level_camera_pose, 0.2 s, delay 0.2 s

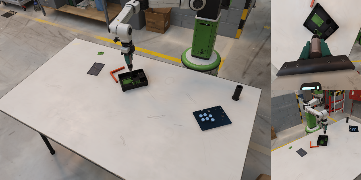R -123 883 1111, 0 100 0, 41 0 91, 33. Base. Camera 1897, -7 73 68, 100 9 0
R469721528500600500541500591033 B500500500

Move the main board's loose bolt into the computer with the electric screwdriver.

R469725528500600500531500595000
